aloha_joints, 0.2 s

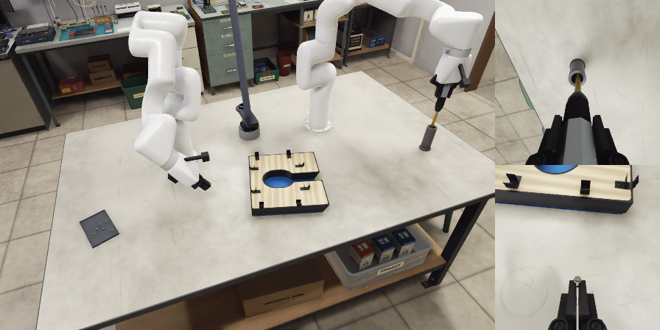R joints -44 -16 29 158 56 57 -137, 368 -296 103, 11 59 -80, 98 -18 0, 2. L joints -5 0 -39 110 -2 71 -59, 393 667 271, -2 1 -100, -26 -96 -1, 30. Camera 1276 -384 923, -74 21 -64, 32 95 -6
[-0.091, -0.007, -0.687, 1.922, -0.032, 1.233, -1.034, 0.34, -0.770, -0.277, 0.508, 2.757, 0.984, 0.994, -2.387, 0.02]

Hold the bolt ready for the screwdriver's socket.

[-0.095, 0.004, -0.684, 1.997, -0.024, 1.146, -1.038, 0.00, -0.770, -0.277, 0.507, 2.757, 0.984, 0.994, -2.386, 0.00]
